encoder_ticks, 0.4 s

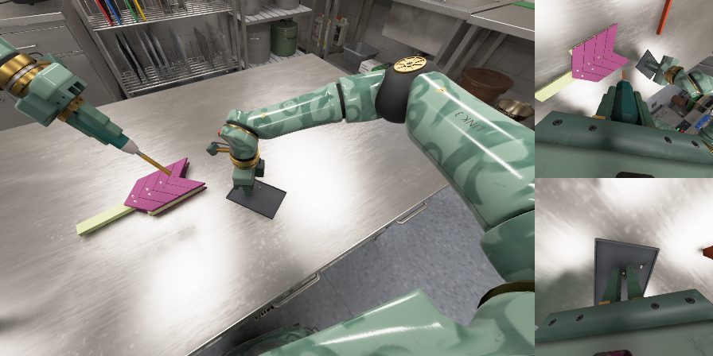R joints 101 20 -111 89 -114 81 -20, 522 -80 15, 0 1 -100, 92 -39 0, 11. L joints 110 35 -93 63 -88 107 -25, 599 179 223, -19 -50 -85, -29 -80 53, 30. Torso joints 232. Base. Head -18 52. Camera 185 -24 498, 58 -19 -79, -32 -95 0
3198,2276,786,3064,746,2967,1819,11,3297,2441,990,2768,1049,3268,1766,30,232,0,0,2048,1838,2639

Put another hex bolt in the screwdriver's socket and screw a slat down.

3220,2297,789,3096,751,2980,1819,11,3297,2441,990,2768,1049,3269,1766,0,232,0,0,2048,1840,2639
